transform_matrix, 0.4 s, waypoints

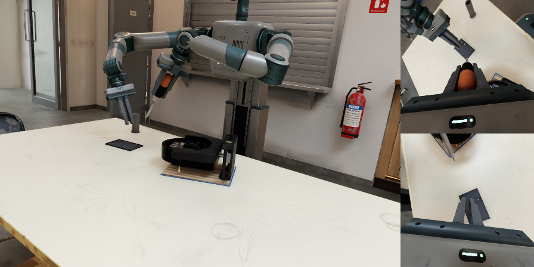R 630 -196 118, -5 42 -91, 92 -34 -21, 12. L 624 -21 276, 3 -50 -87, -83 47 -30, 35. Base. Camera 1597 917 475, -78 -57 -26, -60 79 8
right matrix: 0.399 0.915 -0.052 0.630 0.842 -0.344 0.416 -0.196 0.363 -0.210 -0.908 0.118; gripper: 0.012
left matrix: -0.558 -0.829 0.032 0.624 -0.728 0.471 -0.498 -0.021 0.398 -0.301 -0.867 0.276; gripper: 0.035
base: 0.000 0.000 0.000

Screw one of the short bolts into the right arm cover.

right matrix: 0.715 0.686 -0.132 0.611 0.698 -0.710 0.094 -0.184 -0.029 -0.159 -0.987 0.069
left matrix: -0.112 -0.993 0.035 0.591 -0.947 0.096 -0.306 0.088 0.301 -0.067 -0.951 0.272; gripper: 0.025
